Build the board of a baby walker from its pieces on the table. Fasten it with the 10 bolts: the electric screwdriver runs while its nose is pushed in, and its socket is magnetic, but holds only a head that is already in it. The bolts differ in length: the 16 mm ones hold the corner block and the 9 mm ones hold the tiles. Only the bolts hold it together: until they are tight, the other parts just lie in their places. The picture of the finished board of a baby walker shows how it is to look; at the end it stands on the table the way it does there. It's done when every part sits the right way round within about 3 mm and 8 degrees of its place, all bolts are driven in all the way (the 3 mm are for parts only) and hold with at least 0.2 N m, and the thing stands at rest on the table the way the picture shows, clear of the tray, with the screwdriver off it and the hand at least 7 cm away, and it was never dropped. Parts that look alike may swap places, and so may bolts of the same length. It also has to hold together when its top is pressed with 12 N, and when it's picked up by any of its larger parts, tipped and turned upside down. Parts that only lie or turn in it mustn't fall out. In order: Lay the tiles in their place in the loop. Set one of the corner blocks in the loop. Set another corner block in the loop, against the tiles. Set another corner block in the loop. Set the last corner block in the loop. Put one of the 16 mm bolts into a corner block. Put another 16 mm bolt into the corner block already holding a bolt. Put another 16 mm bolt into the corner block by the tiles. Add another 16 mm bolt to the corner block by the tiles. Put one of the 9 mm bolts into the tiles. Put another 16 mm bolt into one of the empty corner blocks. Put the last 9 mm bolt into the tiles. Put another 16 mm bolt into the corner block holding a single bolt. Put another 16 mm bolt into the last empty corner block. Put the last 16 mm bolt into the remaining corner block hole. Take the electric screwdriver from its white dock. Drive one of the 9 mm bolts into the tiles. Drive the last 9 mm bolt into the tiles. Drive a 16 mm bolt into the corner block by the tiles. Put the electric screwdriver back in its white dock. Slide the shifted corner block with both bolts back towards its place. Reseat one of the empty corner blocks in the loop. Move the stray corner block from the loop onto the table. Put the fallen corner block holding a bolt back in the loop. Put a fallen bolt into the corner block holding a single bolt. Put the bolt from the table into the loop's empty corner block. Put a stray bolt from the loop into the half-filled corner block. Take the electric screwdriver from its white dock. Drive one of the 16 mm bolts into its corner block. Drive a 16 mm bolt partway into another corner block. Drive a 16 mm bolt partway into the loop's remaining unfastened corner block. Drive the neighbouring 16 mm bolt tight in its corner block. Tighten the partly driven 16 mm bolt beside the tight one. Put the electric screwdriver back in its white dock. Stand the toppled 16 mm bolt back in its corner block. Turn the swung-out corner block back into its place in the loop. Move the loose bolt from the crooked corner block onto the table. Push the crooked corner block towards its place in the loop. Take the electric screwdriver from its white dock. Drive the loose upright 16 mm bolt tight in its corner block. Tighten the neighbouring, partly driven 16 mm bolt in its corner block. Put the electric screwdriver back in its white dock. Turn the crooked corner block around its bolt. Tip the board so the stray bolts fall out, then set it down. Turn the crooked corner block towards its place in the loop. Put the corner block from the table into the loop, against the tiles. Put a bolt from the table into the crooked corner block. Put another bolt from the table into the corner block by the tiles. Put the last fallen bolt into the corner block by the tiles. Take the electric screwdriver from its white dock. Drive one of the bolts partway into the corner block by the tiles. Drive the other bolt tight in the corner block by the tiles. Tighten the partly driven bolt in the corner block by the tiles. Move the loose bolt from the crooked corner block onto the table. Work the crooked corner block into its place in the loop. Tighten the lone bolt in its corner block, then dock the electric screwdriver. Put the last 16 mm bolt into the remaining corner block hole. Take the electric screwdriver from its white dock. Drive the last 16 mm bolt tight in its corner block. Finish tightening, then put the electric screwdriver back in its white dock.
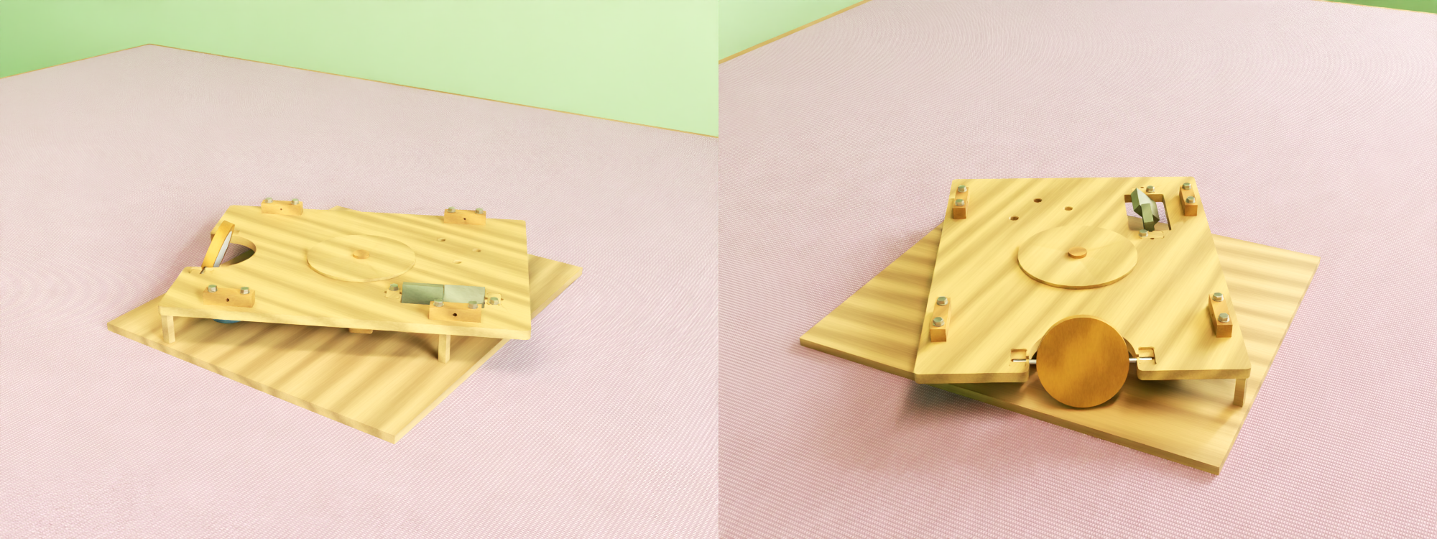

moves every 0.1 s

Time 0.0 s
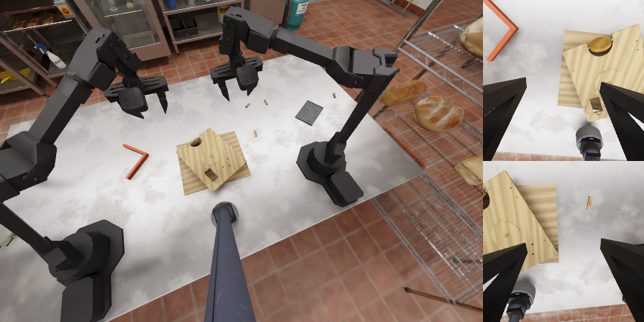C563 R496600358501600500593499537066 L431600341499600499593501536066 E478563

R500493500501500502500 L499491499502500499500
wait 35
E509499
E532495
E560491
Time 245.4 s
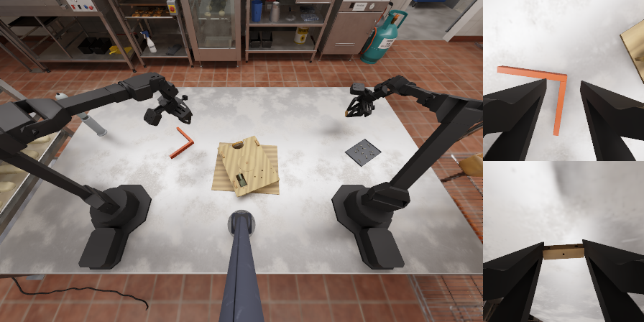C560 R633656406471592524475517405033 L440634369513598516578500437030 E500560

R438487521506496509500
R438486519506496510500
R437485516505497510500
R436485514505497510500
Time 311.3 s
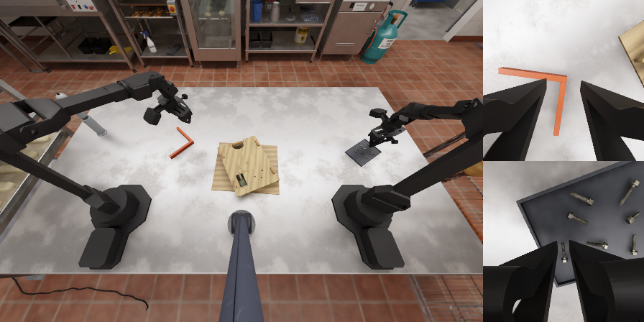C560 R656665360503600503406504467010 L440633370514598517578500437030 E500560

R501505500
R501504500
R501503500
R501503500
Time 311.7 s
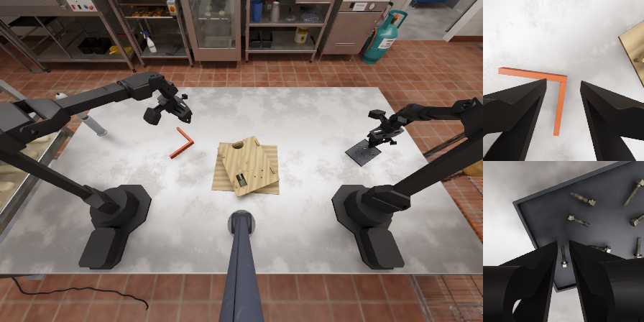C560 R656666360503600503406504467010 L440633370514598517578500437030 E500560

R501503500
hold
R501501500501500500490
hold
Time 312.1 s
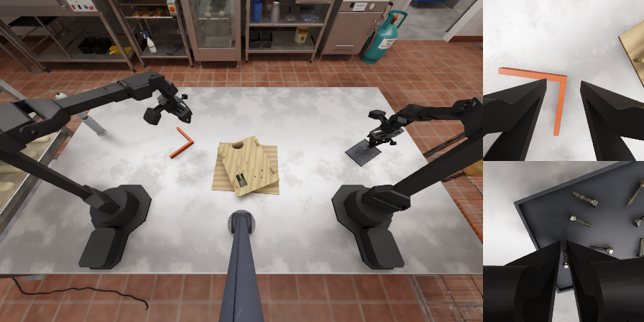C560 R656667360503600504406504467002 L440633370514598517578500437030 E500560

hold
hold
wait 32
R501492502501500499500
R503481506503500499500
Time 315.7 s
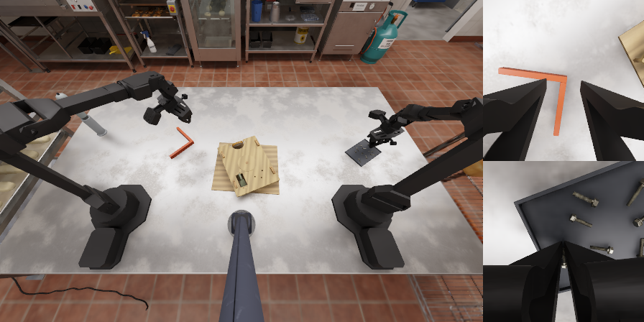C560 R656667360503600504406504467002 L440633370514598517578500437030 E500560

R497469511504498500500
R490459518505495501500
R475462526506491505500
R460472533505487509500
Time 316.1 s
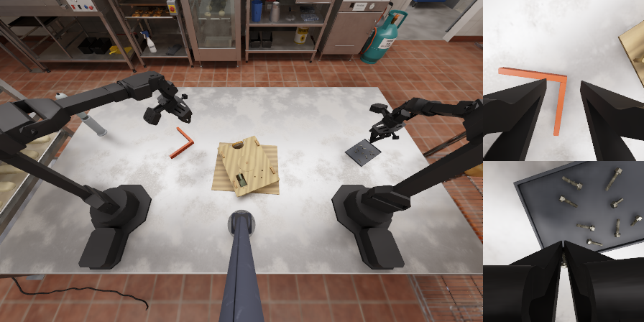C560 R651659364498600505408500462002 L440633370514598517578500437030 E500560

R450482536506484512500
R445488537506483513500
R442493536506483513500
R441494535506483513500
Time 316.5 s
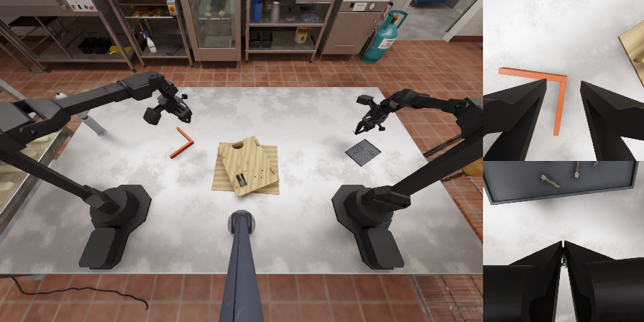C560 R634657374483598508417490445002 L440633370514598517578500437030 E500560

R439493533507483514500 L506492504502500498500
R438493531507484514500 L513493506503500496500
R438492528507484514500 L525492510504501494500
R437491525507484514500 L536492512505501492500
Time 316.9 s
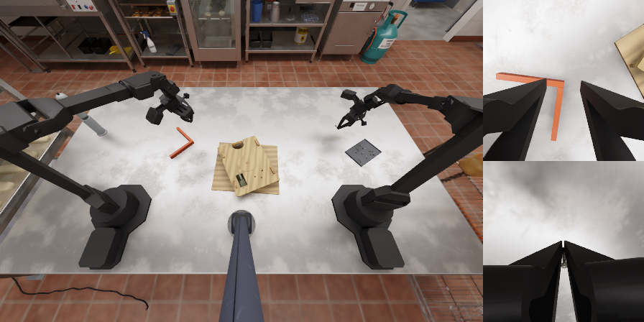C560 R614656382467594509432482429002 L444633371516597518578499437030 E500560

R436489522507484514500 L547490514507502490500
R435487520507484514500 L555487515508502488485
R434486518507485515500 L562486514508503486500
R434486516507485515500 L565484513508503485500
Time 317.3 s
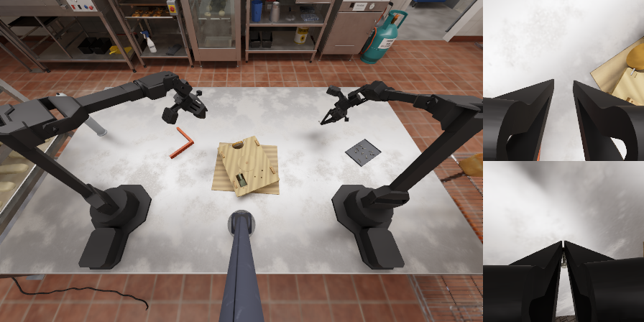C560 R594654387451587507449478417002 L460631375527593524576494435015 E500560

R433485513507485515500 L566484511507503485500
R433484510507485515500 L567483509507502485500
R433483507507485515500 L567482506506502485500
R433482505507485516500 L568482503506502484500
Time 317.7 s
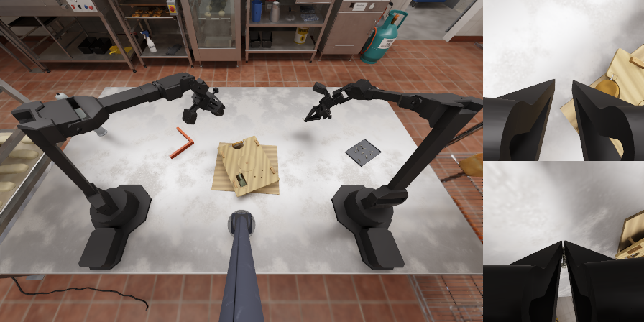C560 R573652389437578502468477408002 L480629377541587528573488433015 E500560

R433482502508485516500 L568482499506503484500
R432481499508486517500 L567483497505503483500
R431480496507486517500 L565484495504502484500
R432479493507487517500 L562487495504502485500
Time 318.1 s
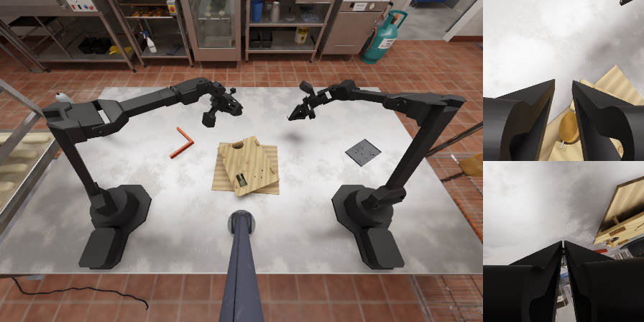C560 R552648387425566495488479403002 L500627376554579530569479430015 E500560

R433479491507487517500 L553491497503501488500
R434478490507487517500 L542495499503501491500
R435477488506488517500 L529497502
R437476485506488518500 L519497504502500495500
